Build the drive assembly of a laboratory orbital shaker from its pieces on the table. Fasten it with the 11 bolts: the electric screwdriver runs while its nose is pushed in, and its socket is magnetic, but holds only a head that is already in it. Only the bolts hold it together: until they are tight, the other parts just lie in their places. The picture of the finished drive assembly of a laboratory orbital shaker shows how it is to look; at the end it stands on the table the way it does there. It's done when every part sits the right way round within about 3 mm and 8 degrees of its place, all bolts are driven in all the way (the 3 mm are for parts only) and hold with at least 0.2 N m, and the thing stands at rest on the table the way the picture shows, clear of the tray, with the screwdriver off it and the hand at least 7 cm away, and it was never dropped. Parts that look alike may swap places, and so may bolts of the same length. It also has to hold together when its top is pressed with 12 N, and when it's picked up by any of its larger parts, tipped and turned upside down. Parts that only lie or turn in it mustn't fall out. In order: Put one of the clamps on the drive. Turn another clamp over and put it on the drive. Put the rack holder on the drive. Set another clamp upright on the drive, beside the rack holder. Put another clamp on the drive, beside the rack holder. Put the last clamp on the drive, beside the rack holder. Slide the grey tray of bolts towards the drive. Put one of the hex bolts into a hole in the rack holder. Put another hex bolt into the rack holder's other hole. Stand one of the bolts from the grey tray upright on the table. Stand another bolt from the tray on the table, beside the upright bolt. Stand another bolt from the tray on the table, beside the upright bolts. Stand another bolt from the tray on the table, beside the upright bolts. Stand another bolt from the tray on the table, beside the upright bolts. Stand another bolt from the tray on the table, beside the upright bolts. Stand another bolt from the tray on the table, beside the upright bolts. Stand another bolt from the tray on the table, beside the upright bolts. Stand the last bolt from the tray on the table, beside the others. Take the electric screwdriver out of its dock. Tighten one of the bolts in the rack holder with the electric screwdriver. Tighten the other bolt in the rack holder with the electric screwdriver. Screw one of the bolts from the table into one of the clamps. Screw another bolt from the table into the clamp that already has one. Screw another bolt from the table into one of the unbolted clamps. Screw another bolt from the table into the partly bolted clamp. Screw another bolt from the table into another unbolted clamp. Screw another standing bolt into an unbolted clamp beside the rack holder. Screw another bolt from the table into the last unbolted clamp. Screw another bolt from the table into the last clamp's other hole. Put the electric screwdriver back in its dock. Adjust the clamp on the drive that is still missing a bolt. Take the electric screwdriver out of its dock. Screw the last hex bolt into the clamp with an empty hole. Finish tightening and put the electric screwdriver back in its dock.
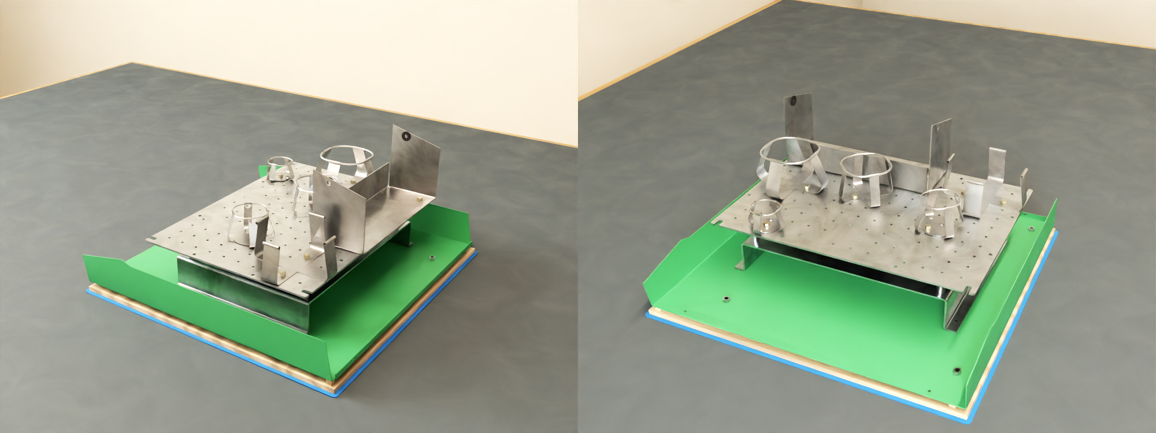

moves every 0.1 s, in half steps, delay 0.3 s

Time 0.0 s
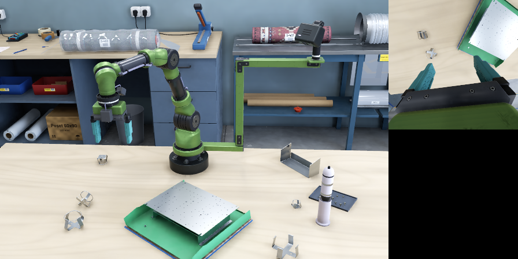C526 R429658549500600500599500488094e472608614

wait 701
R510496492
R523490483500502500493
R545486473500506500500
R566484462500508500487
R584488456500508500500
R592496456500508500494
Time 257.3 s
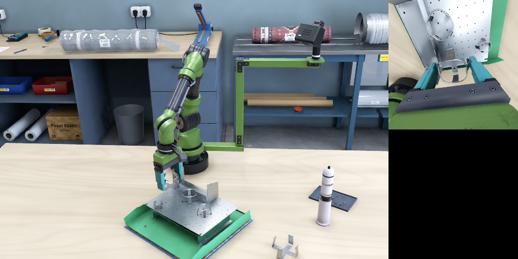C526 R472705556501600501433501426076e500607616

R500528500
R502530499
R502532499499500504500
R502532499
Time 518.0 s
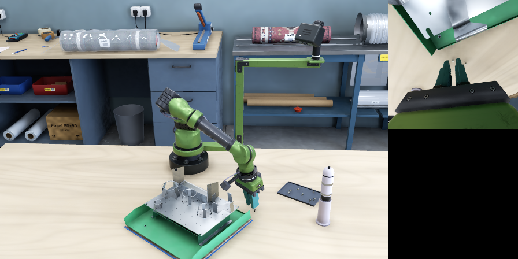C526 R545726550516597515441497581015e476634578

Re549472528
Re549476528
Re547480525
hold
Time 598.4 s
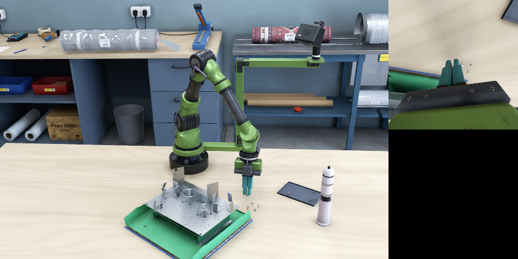C526 R541728569495598482597500475006e504611610

R500506500
hold
hold
hold
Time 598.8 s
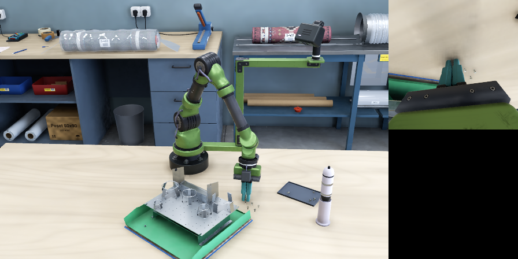C526 R540733569494598481597501475006e509613607

hold
hold
hold
R500500500500500500515
R500500500500500500509
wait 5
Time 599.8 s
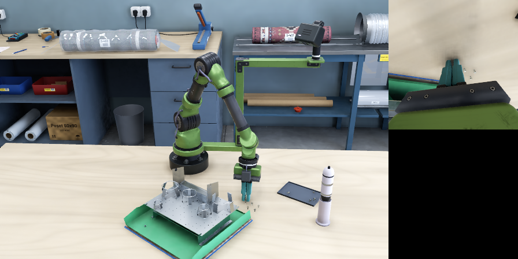C526 R540733569494598481597501475012e509613607

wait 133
R500492500
R498478499
R502468501500496500500
R508464502500490500500
R524472504502478499500
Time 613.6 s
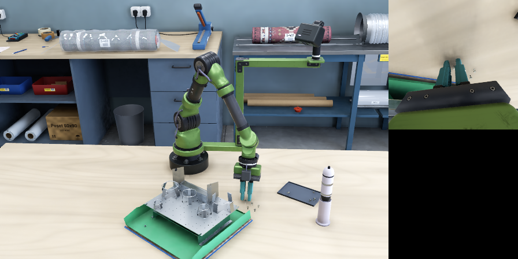C526 R540732569494598481597501475015e508613607

R538488506504464499500
R551498512506448500500
R557500513508436500500
R560498514508432500500
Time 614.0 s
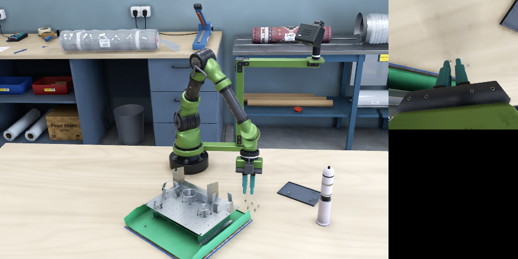C526 R544726569497598481599500486015e505610611

R560498514508432502500
R560500514507430504500
R561502512507430504500e511528458
R560504514507430504500
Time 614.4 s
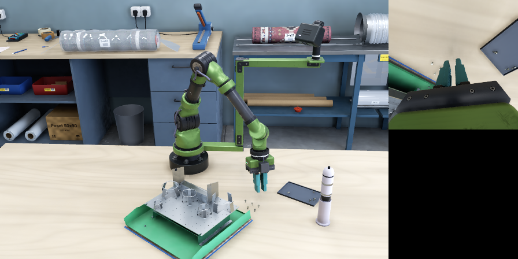C526 R556725572504599487595500532015e505612606

R560502514505430505500
R562502515505430505500
R562502515505432505500
R555504513503438505500
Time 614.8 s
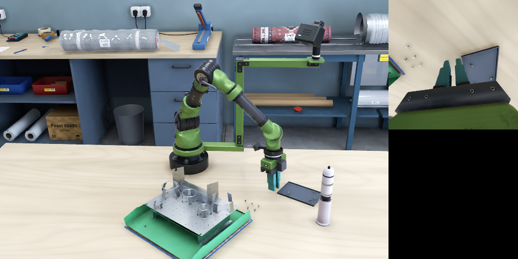C526 R569726575505600495566500575015e508618598

R547506509500446506500
R534514505501462504500
R518524503501480502500
R506522502500492500500
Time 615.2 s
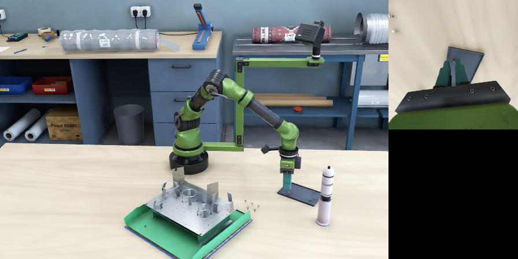C526 R581727578502600500524500597015e516626592

hold
hold
hold
hold
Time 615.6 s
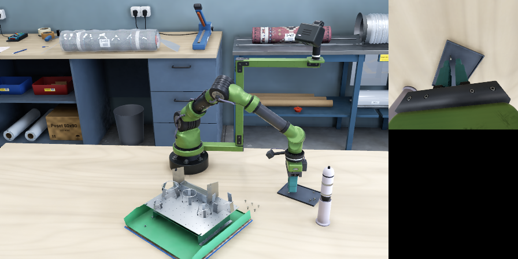C526 R585730578500600500510500600015e520631590

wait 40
R499504496500502500496
R498508493
R498512493500502500500
R499514496500502500500
R501512498
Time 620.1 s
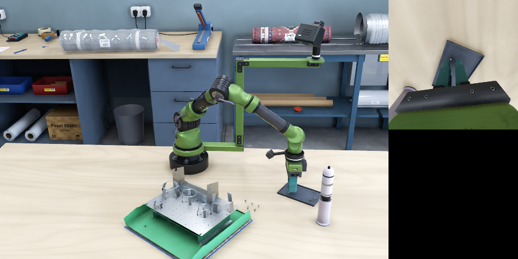C526 R585731578500600500510500599015e520631590

hold
hold
hold
hold
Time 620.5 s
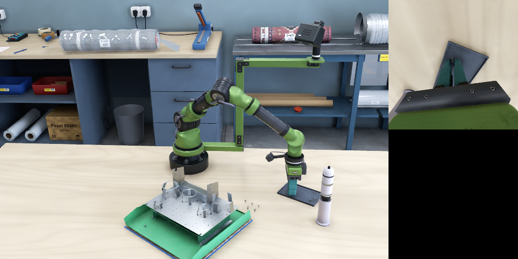C526 R585733577500600500512500599011e521632589

hold
hold
hold
R500500500500500500489
R500502500
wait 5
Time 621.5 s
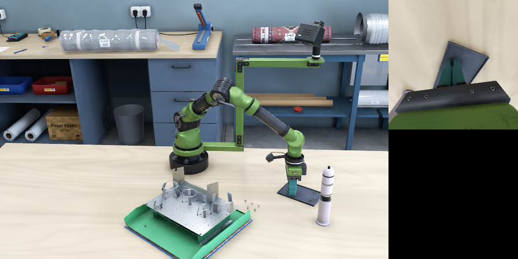C526 R585733577500600500512500599007e521632589

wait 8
R500494500500502500500
R498484499500504500500
R498482499500516500500
R498490499500532500500
R500498500500546500500
R499500502500554500500
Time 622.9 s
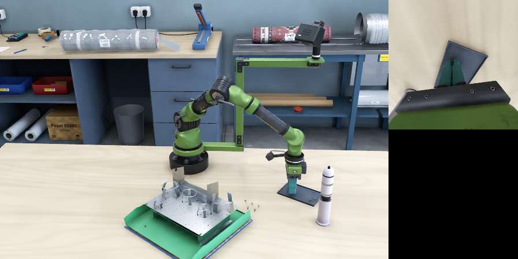C526 R585731577500600500514500599006e521631589

R500500500500560500500
R499500502500562500500
R500500500500562500500
R500500500500560500500
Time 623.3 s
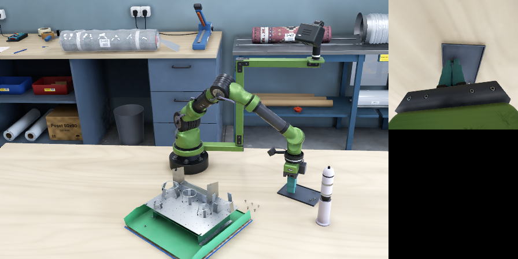C526 R584731577500600500548500588006e521630592

R499500502500560500500
R498500501500562500500
R498500499500562500500
R498500499500562500500
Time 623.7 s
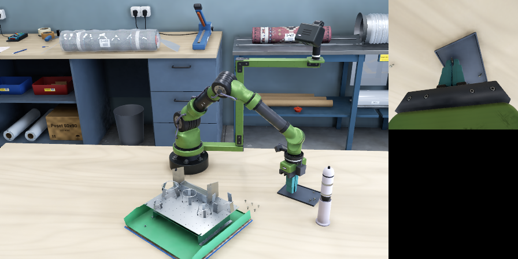C526 R584731577500600500582500558006e523628594

R499500502500562500500
R498500501500562500500
R500500500500556500500
R500500500500548500500
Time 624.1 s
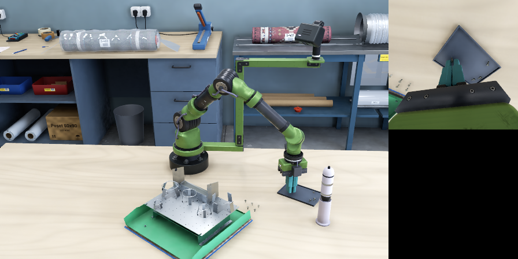C526 R584731578500600500599500515006e524627597

R499506502500534500500
R498516499500518500500
R500518500500506500500
R500510500
